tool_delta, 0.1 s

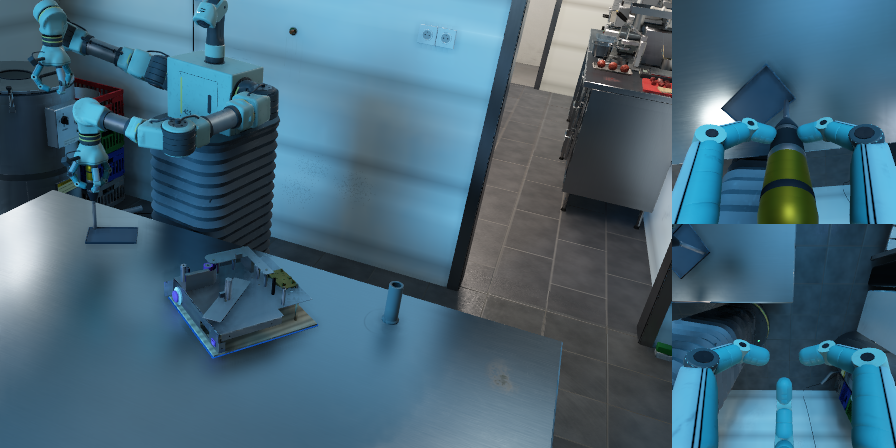R -825 677 2052, 1 100 0, -64 0 77, 36, tips 0 -26 133, 23 13 133, -22 13 133. L -634 882 1789, 1 100 -1, -100 1 -2, 28, tips 0 24 132, 17 -8 132, -21 -11 133. Base. Camera 1025, 5 46 89, 99 -11 0

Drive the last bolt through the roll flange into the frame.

R500500500500500500501t500500500i501500500m500500500 L499505500500500526485t500481485i484510488m523518478 B500500500
